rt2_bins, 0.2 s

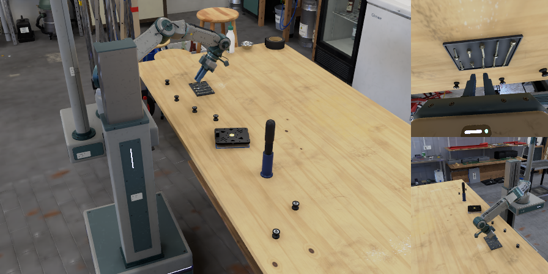R 367 -476 55, 0 60 -80, -100 4 2, 16. Base. Camera -1564 210 1006, 79 -30 -54, -36 -93 -1

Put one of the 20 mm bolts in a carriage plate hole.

0 137 126 119 131 125 136 217 128 128 128
